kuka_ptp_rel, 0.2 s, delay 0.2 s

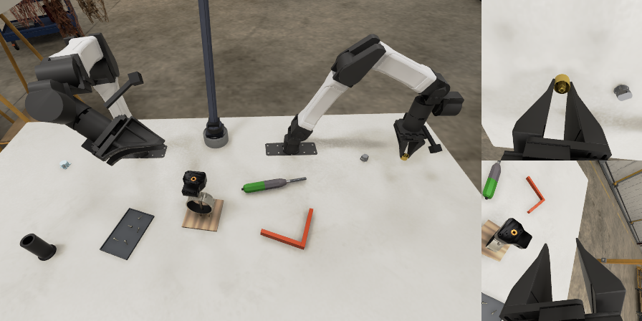R joints 15 -1 81 56 46 75, 363 -64 343, 30 80 -52, 50 33 80, 40. L joints -83 23 91 62 89 89, 157 679 59, 3 6 -100, -15 -99 -7, 21. Camera 752 130 717, -66 -3 -75, 0 100 -3

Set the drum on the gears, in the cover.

L: PTP_REL {A1 3.27, A2 -1.27, A3 0.00, A4 -3.00, A5 -1.48, A6 -1.47}
L: GRIP(16.5)
